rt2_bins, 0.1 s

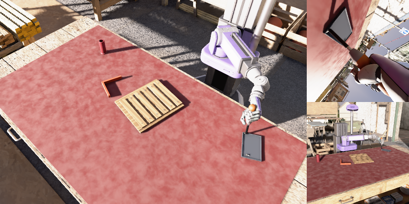R 620 397 148, 88 -43 -18, 42 90 -11, 0, tips 36 65 102, 19 31 74, 5 29 74, -8 26 68, -20 27 68. Base. Camera 1391 502 1092, -48 -41 -77, -64 77 0

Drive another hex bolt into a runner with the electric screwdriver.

0 128 129 128 128 128 128 255 128 128 128 128 128 128 128 128 128 128 128 128 128 128 128 128 128 128
